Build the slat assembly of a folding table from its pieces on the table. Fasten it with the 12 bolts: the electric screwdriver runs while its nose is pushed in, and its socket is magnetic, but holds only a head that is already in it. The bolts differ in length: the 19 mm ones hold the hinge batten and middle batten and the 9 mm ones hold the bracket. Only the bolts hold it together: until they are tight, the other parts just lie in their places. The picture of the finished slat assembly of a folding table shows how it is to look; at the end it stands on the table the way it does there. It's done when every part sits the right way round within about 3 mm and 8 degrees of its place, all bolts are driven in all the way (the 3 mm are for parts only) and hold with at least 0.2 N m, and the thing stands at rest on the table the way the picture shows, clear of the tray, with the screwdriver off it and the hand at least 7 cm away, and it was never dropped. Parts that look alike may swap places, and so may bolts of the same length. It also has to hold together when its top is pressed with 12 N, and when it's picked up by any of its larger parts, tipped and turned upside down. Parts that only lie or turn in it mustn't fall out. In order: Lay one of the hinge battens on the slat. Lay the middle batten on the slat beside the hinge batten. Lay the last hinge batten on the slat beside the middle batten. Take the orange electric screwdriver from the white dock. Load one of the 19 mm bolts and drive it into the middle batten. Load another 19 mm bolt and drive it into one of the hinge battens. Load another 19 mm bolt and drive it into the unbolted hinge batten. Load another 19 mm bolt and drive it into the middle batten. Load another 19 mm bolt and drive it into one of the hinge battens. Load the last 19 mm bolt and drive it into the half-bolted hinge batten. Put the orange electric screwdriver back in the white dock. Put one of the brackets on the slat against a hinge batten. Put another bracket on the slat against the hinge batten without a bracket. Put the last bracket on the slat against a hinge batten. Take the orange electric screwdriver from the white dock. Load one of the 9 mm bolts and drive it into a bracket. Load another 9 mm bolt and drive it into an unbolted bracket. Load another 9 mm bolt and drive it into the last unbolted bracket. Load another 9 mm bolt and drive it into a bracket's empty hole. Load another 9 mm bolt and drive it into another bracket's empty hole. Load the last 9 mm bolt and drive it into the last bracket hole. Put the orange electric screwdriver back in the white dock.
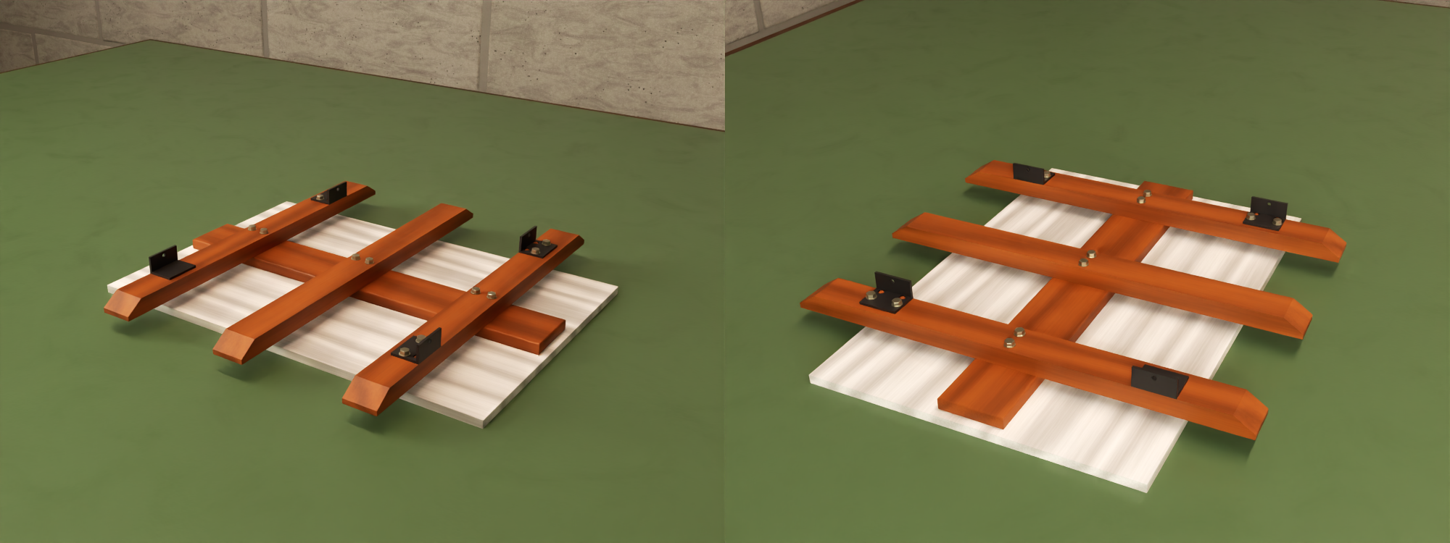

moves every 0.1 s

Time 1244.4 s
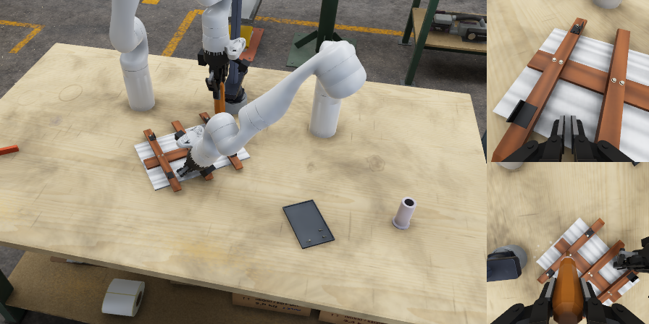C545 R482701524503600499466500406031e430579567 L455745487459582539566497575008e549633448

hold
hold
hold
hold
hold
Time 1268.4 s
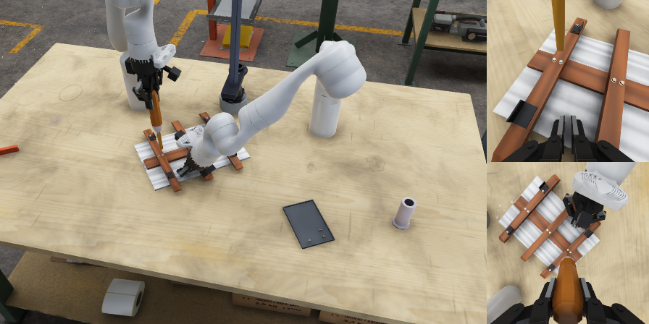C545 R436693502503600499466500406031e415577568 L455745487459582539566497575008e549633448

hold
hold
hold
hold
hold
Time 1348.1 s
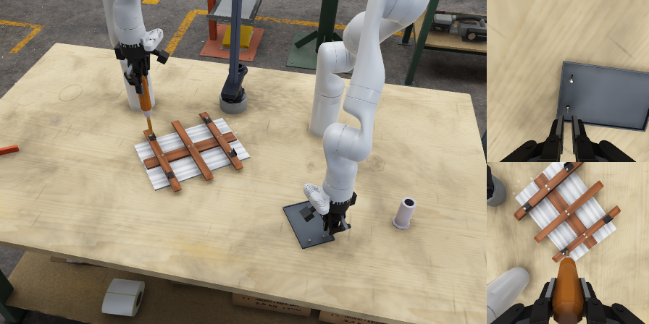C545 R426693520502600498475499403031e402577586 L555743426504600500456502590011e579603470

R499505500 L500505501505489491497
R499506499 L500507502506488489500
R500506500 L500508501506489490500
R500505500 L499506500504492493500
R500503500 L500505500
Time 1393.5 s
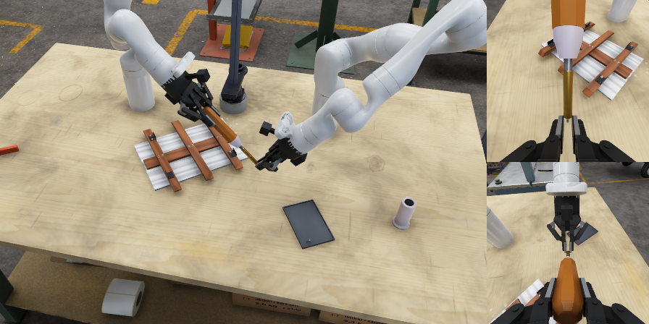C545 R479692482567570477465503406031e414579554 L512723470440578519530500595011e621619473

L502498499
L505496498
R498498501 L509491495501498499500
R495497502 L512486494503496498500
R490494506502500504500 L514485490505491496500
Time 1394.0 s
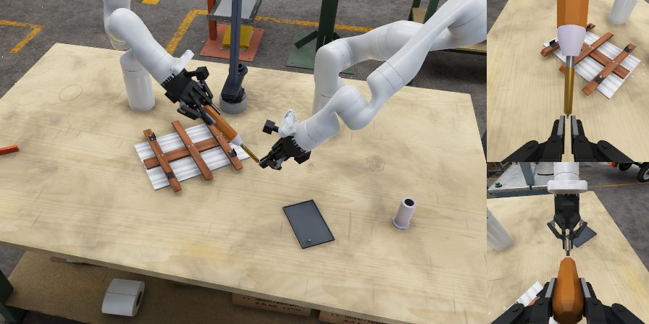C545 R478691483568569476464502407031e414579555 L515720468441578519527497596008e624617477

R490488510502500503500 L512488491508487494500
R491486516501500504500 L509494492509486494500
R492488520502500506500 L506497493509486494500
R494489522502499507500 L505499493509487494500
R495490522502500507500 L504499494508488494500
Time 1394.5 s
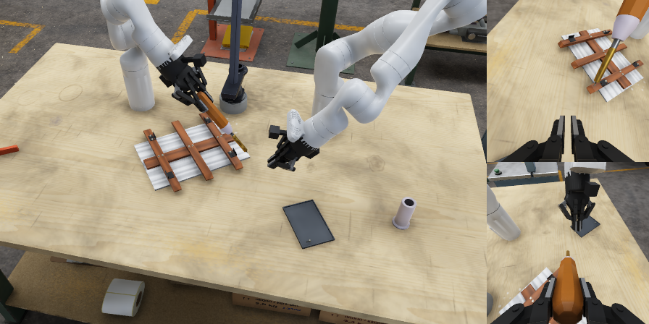C545 R473685491560577479465502407031e409577568 L519716464445582517502480598008e619608483

R497492522503500507500 L504500494506489495500
R499493522503500507500 L503500494506490496500
R498493522503500508500 L503500494506490495500
R498494524502499508500 L503500494506490495500
R499494526502499508500 L503500494506489495500
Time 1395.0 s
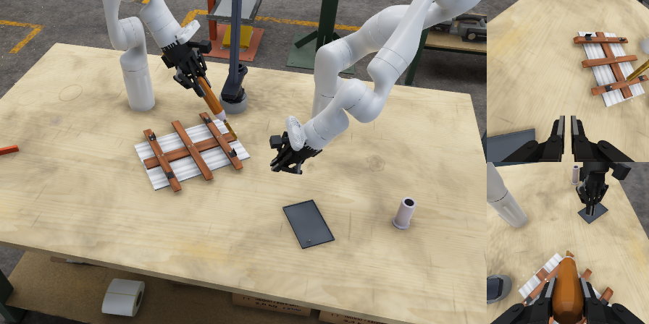C545 R472682502549585483464502407031e404576579 L521716461449584517482471594008e613603484

R500496528503500508500 L504501493506487495500
R499496528504500509500 L504501493506487495500
R499496530504500510500 L504501492507487494500
R500497533504500511500 L504501491508485494500
R500499536504499512500 L504501490507484494500
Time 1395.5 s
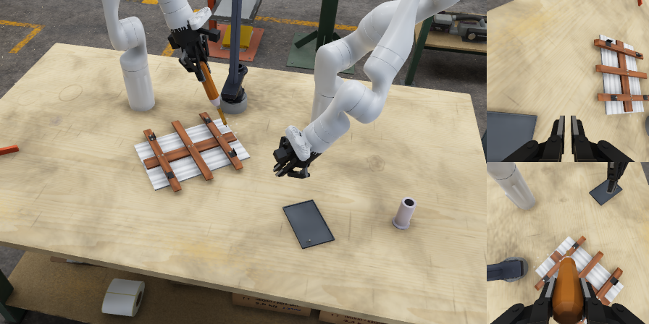C545 R472680520531594489463502407031e401577583 L523717456454587515454461580008e606599485

R499502537504499513500 L506502490508483493500
R499506539505500514500 L506502490509481492500
R500512537505500513500 L506502489509478492500
R499519532505500511500 L505503489509477492500
R499521523504500508500 L506503487509476491500
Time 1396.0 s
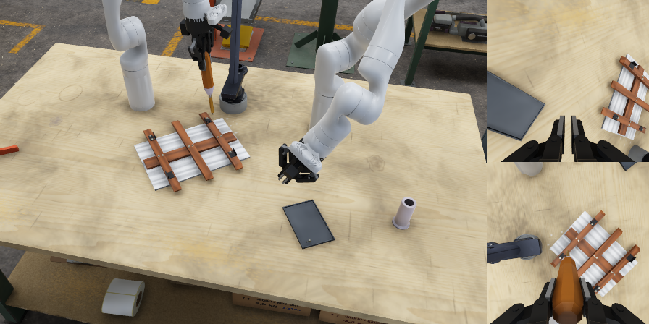C545 R471684537510599496463500407031e404576578 L527719450460590514426459554008e595595486

R499519512502499505500 L506503487509476491500
R501513505501499502500 L506503487508476491500
R501508501 L506504487507475491500
R500503500 L506504488507475492500
L506504487507475492500
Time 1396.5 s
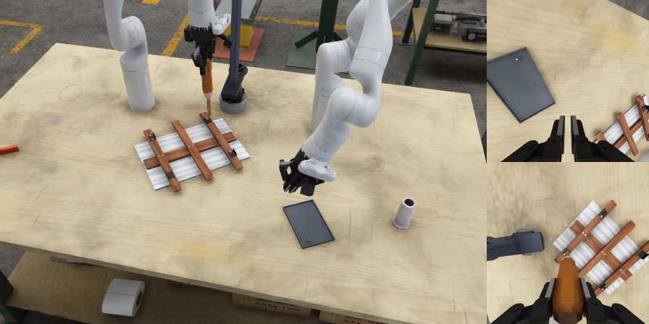C545 R471692542503600499464500407031e408576573 L530721443468594512406467508008e584593485

L506504487507475492500
L505505488506475492500
L506505487505474492500
L506505488505474493500
L506505488505474493500
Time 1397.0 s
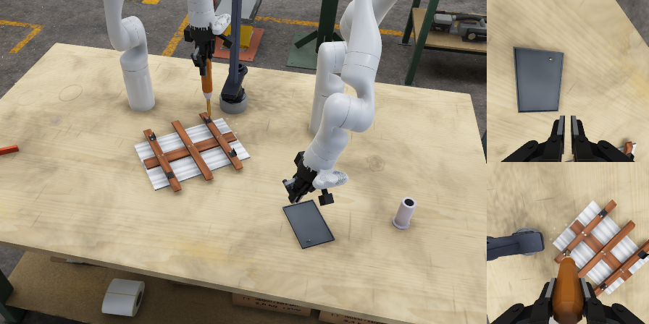C545 R471692542503600499464500407031e408576573 L534723437476596510411482459008e574593483

L505505488504474493500
L505506488504474493500
L505506487504474493500
L505507488503474493500
L505507489502473493500
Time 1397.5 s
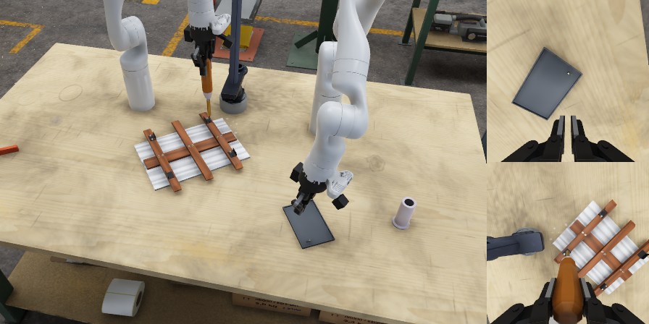C545 R471692542503600499464500407031e408576573 L538726430484598508444497417008e564594481

L505507489502473494500
L504507488502474494500
L505508489501474494500
L504509491501473494500e482506495
L504510491500473494500
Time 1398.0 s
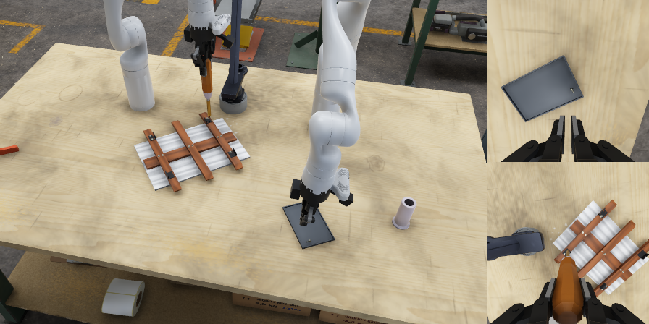C545 R471692542503600499464500407031e408576573 L540730425492600504492504400008e554597478

L503511493500474495500
L503513494499476495500
L502515495499480496500
L501516498500486497500
L502516499500492498500
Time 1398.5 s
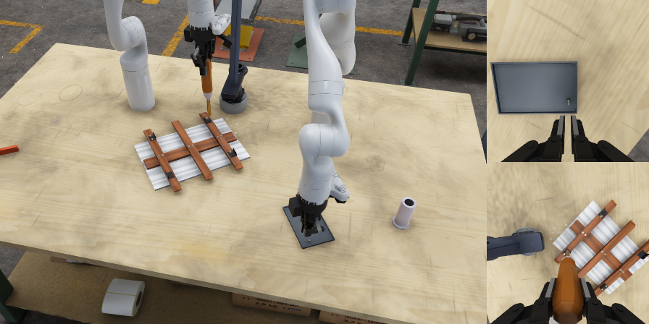C545 R471692542503600499464500407031e408576573 L541737423498600502530503405008e544602475

L500513499499497499500
L501510500500499500500
L500505500
hold
hold
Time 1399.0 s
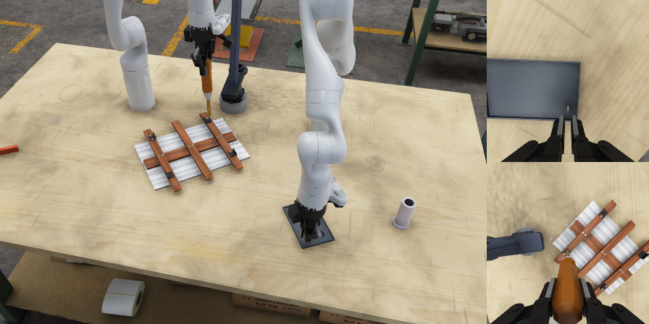C545 R471692542503600499464500407031e408576573 L542742423499600502535502406008e542604473

L500500500
hold
hold
hold
hold
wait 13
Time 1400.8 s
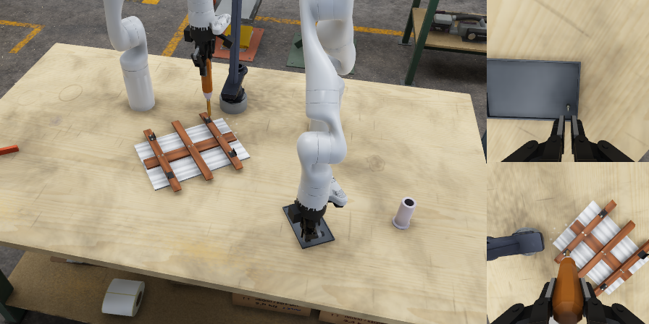C545 R471692542503600499464500407031e408576573 L541742423499600502535502406008e542604473

hold
hold
hold
hold
hold
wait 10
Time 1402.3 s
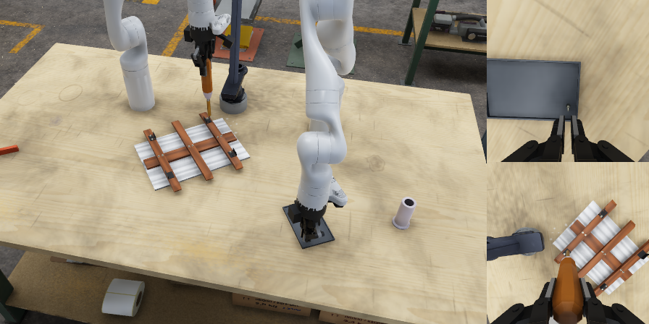C545 R471692542503600499464500407031e408576573 L541742423499600502535502406008e542604473

hold
hold
hold
hold
hold
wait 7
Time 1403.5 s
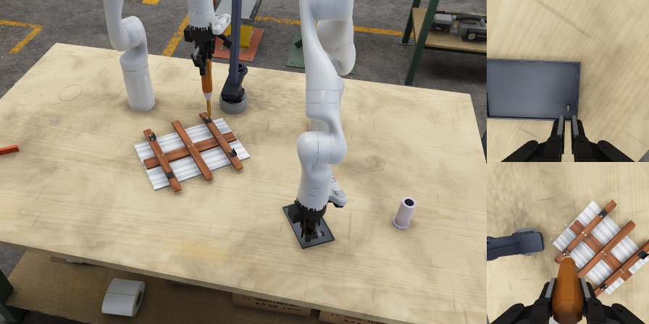C545 R471692542503600499464500407031e408576573 L541742423499600502535502406008e542604473

hold
hold
hold
hold
hold
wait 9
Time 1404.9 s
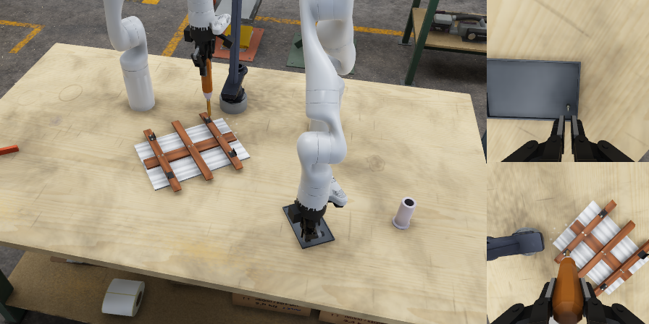C545 R471692542503600499464500407031e408576573 L541742423499600502535502406008e542604473

hold
hold
hold
hold
hold
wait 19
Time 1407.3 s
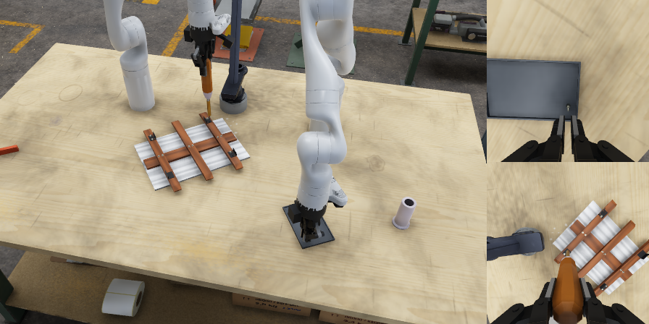C545 R471692542503600499464500407031e408576573 L541742423499600502535502406008e542604473

hold
hold
hold
hold
hold
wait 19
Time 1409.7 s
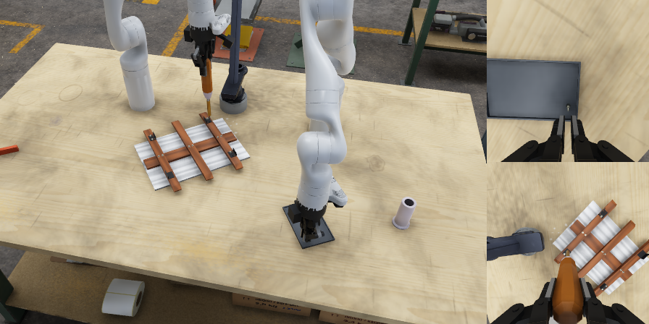C545 R471692542503600499464500407031e408576573 L541742423499600502535502406008e542604473

hold
hold
hold
hold
hold
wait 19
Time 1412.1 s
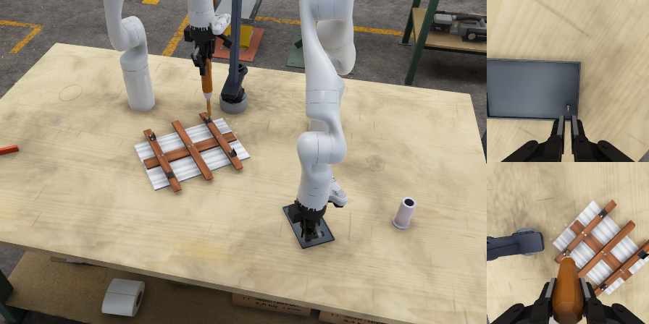C545 R471692542503600499464500407031e408576573 L541742423499600502535502406008e542604473

hold
hold
hold
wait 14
L500500500500500500503
R500500500 L500501500499497501503
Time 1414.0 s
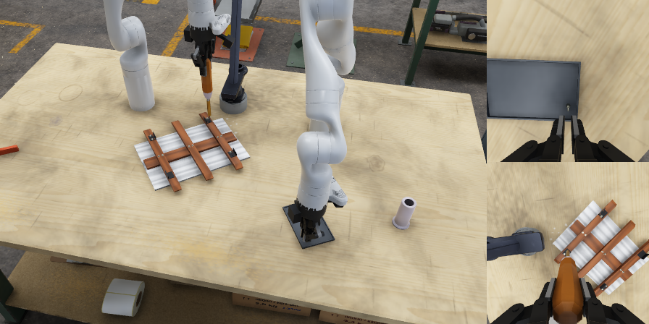C545 R471692542503600499464500407031e408576573 L541742423498600502535502406011e542604473

R500502500 L500502499498494502503
R500504500 L501503499497489504497
R499505500 L502503499496484507500
R499505500 L502505500495481508500
R499506500 L501505499494480509500
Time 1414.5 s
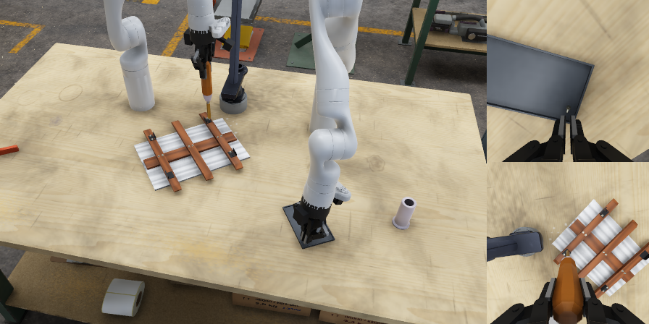C545 R471695542503600499464500407031e409576572 L542745423489599493558501419006e547602473

R500505500 L501505500495483508500
R499503500 L503504500497488505500
R500502500 L501503501498494503500
R500502500 L502502501
L501501501
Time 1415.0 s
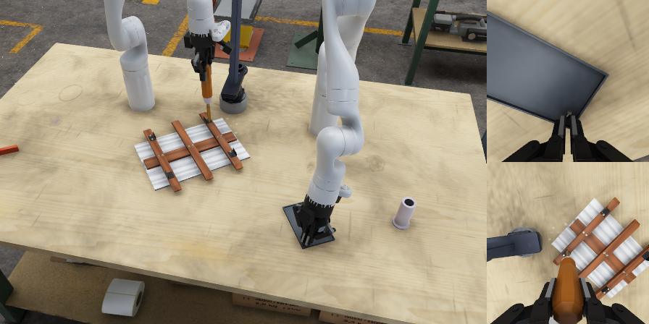C545 R471697542503600499464500407031e410577571 L542747423483598486570502428006e554601473

R500500500 L502500501
R500500500 L503501502
R500501500 L503500502
L502500503
L502500503
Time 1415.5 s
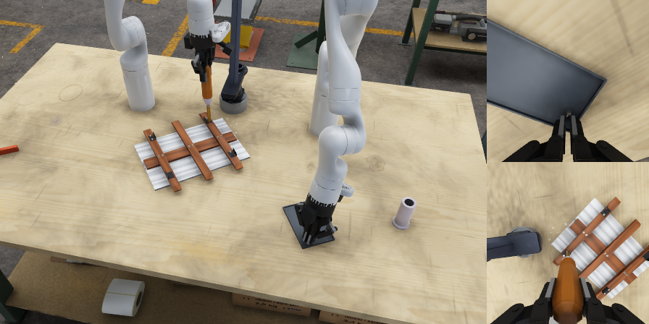C545 R471698542503600499464500407031e410577571 L544747424483598486570502428006e555601473

L502500502
L502499502
L502499502
L502500502
L502501502
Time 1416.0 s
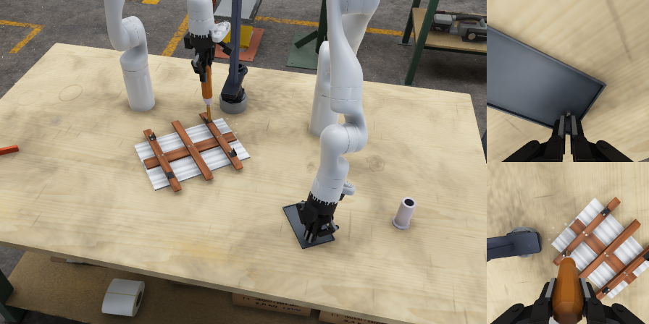C545 R471698542503600499464500407031e410577571 L545747425483598486570502428006e556601473

L502501503
L503500502
L503499502
L503500502
L502500503
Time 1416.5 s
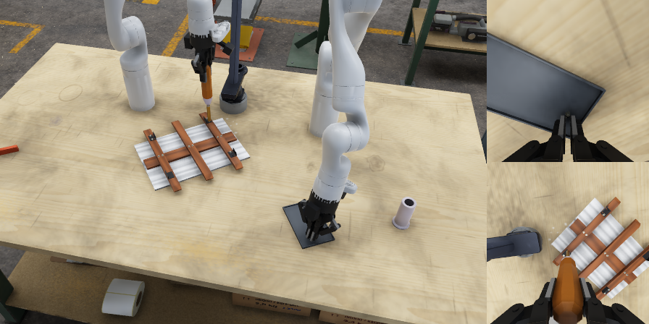C545 R471698542503600499464500407031e410577571 L546747426483598486570502428006e557600474

L502500502
L502500502501500499500
L501502501504499497500
L499503500506500494500
L499503500507500492500
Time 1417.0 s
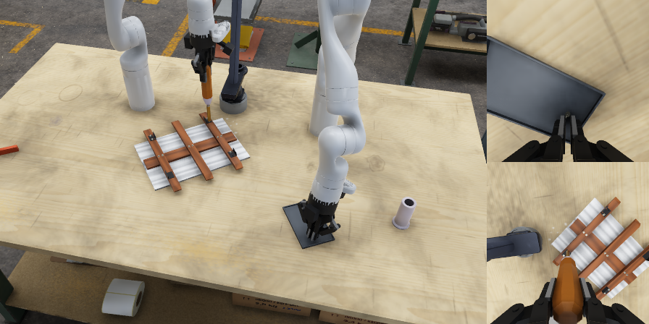C545 R471698542503600499464500407031e410577571 L547747427489599492570502429006e551601473

L500503499508500491500
L500503499507500493500
L500503499504500495500
L500502499502500497500
L499501500
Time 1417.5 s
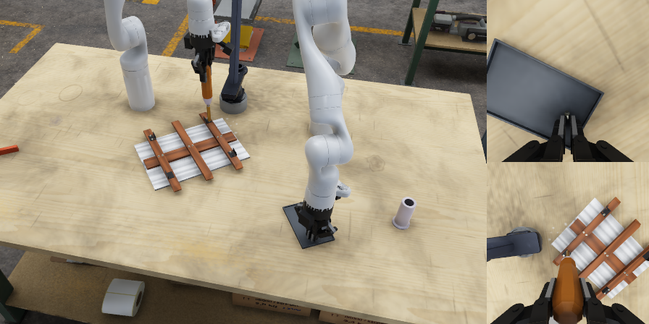C545 R471698542503600499464500407031e410577571 L546748426498600501570502429006e539606472

hold
hold
hold
hold
hold
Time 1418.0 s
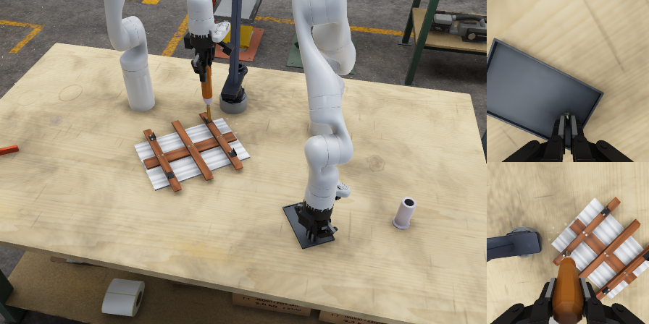C545 R471698542503600499464500407031e410577571 L546748427498600501570502429006e539606472

hold
hold
hold
hold
hold
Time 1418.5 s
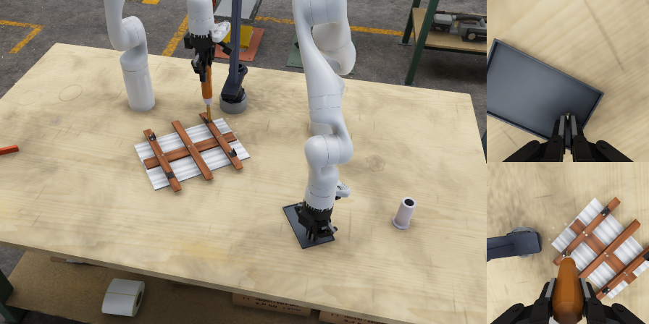C545 R471698542503600499464500407031e410577571 L546748427498600501570502429005e539606472

hold
hold
hold
hold
hold
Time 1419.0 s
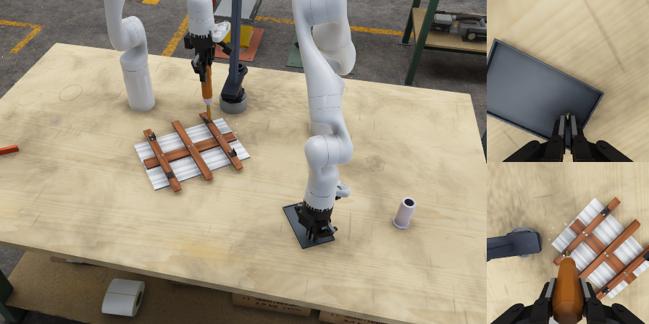C545 R471698542503600499464500407031e410577571 L546748427498600501570502429005e539606472

hold
hold
hold
hold
hold
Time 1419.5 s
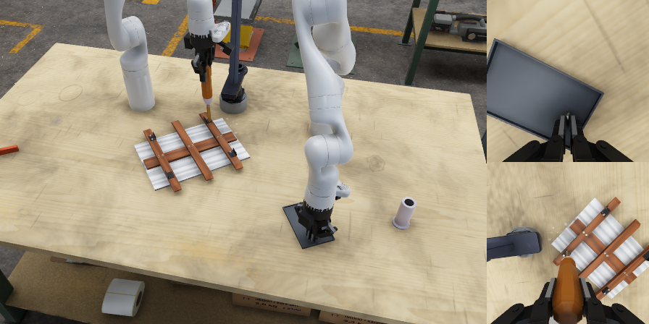C545 R471698542503600499464500407031e410577571 L546748427498600501570502429005e539606472

hold
hold
hold
hold
hold
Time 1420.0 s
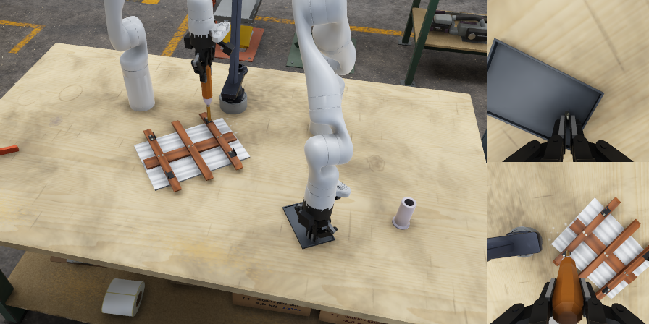C545 R471698542503600499464500407031e410577571 L546748427498600501570502429005e539606472

hold
hold
hold
hold
hold
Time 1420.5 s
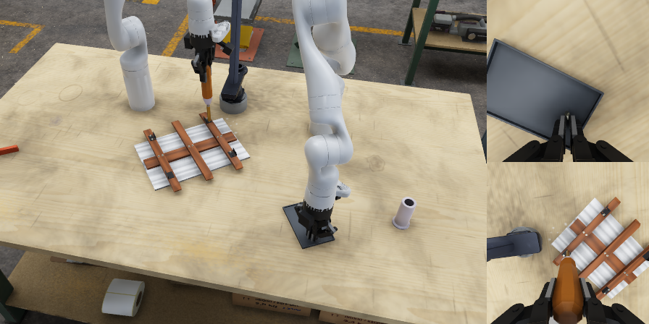C545 R471698542503600499464500407031e410577571 L546748427498600501570502429005e539606472

hold
hold
hold
hold
hold
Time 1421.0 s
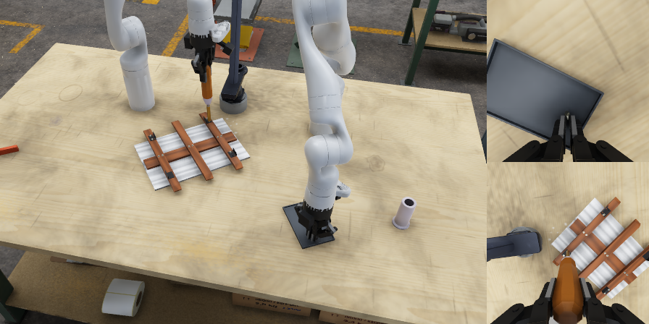C545 R471698542503600499464500407031e410577571 L546748427498600501570502429005e539606472

hold
hold
hold
hold
hold
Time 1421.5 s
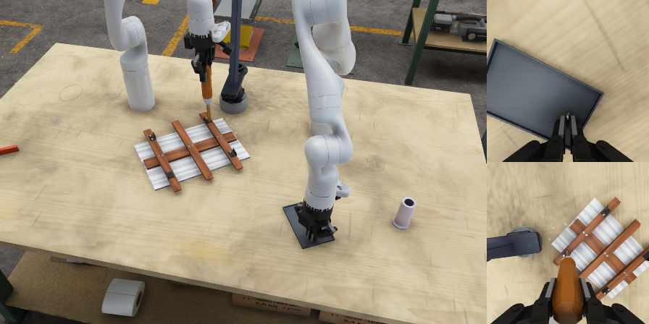C545 R471698542503600499464500407031e410577571 L546748427498600501570502429005e539606472

hold
hold
hold
R500500500
R500501500
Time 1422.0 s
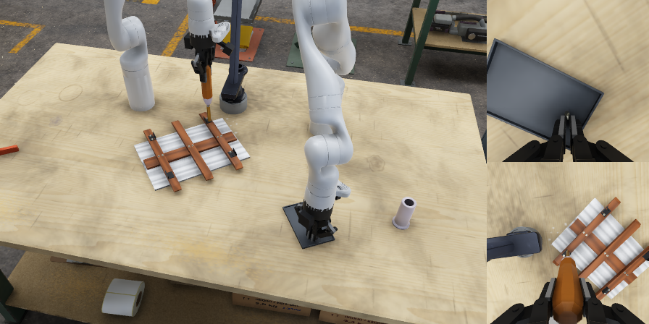C545 R471698542503600499464500407031e410577571 L546748427498600501570502429005e539606472

R499502501
R499503501 L501501501
R499504501
hold
R499503500
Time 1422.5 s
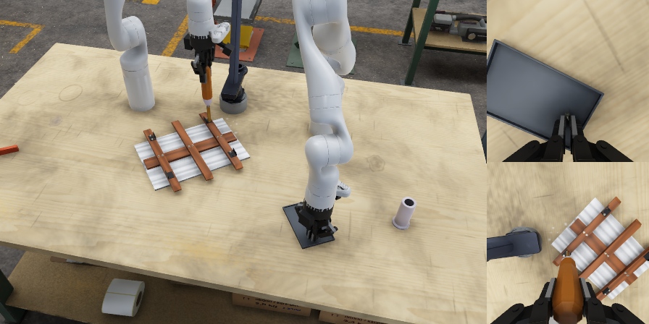C545 R471699542503600499464500407031e410577571 L547748427498600501570502429005e539606472

L501501501500500500495
R499503500
hold
L500498500
L500501499
